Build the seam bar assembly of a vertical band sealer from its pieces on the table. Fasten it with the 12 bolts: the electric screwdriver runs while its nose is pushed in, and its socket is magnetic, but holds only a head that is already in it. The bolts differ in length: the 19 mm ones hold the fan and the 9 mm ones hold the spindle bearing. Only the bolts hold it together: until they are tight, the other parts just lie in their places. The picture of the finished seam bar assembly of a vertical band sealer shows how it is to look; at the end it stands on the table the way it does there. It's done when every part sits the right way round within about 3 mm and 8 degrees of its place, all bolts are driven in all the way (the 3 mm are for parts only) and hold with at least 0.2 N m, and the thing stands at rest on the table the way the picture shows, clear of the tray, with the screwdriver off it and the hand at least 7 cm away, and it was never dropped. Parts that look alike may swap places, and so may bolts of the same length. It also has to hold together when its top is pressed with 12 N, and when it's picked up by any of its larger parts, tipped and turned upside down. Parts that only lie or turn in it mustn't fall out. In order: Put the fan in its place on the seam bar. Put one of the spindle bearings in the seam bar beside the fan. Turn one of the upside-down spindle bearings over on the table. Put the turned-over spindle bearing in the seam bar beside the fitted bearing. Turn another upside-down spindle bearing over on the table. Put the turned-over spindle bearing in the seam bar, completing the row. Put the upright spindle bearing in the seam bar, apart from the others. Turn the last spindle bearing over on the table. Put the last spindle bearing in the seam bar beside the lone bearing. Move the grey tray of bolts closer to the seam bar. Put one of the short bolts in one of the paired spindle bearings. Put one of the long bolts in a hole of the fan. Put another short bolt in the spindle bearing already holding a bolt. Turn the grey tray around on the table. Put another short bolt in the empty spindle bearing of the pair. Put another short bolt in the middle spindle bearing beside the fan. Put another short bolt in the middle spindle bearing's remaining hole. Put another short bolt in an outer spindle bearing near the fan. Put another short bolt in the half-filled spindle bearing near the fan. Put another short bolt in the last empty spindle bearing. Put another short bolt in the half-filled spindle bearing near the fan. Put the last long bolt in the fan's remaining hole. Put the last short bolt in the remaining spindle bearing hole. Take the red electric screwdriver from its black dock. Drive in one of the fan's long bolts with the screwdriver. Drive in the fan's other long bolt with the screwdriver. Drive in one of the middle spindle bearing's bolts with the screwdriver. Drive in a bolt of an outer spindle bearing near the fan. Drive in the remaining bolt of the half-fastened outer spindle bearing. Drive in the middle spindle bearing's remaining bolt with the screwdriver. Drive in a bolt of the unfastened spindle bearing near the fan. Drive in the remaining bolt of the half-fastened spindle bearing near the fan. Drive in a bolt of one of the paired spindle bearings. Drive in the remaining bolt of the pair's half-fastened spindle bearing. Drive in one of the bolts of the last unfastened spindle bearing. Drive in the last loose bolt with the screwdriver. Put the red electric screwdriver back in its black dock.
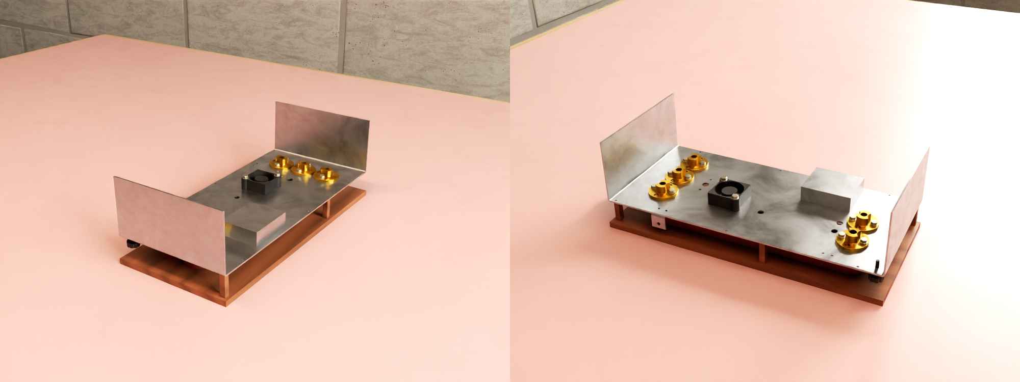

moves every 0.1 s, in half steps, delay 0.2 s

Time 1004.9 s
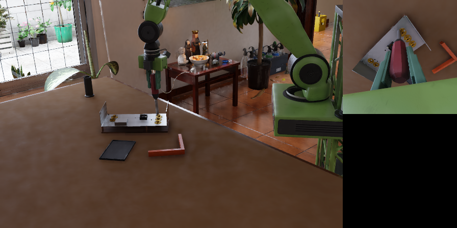C523 R476644651500600497587499451028e526478642

hold
hold
hold
hold
hold
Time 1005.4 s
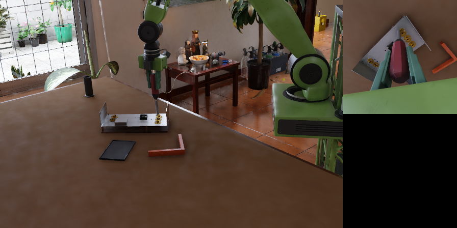C523 R476644651500600497587499451028e526479642

hold
hold
hold
hold
hold
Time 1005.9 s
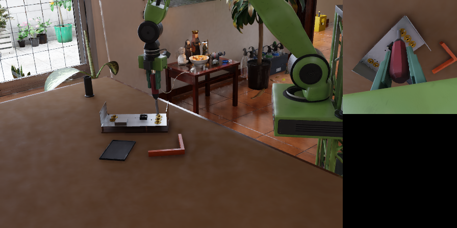C523 R476644651500600497587498451028e526479642

hold
hold
hold
hold
hold
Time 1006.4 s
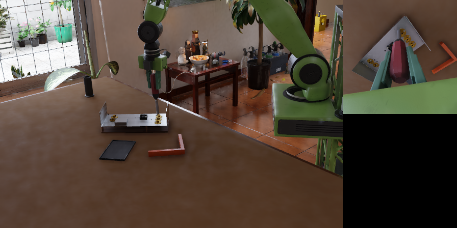C523 R476644652501600497587498451028e526479642

hold
hold
hold
hold
hold
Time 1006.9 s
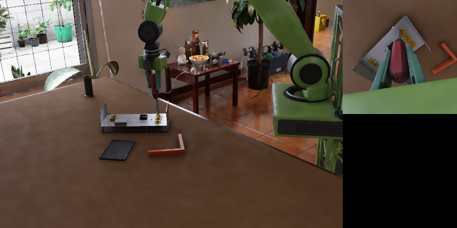C523 R476644651501600497587498451028e526479642

R497510499
R498506501
R499502498
R500494500
R500490500
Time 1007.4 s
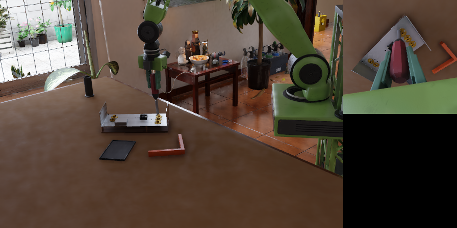C523 R476643651500600497587498451028e526478642

R500486500
R500482500
R500480500
R501486502
R500490500
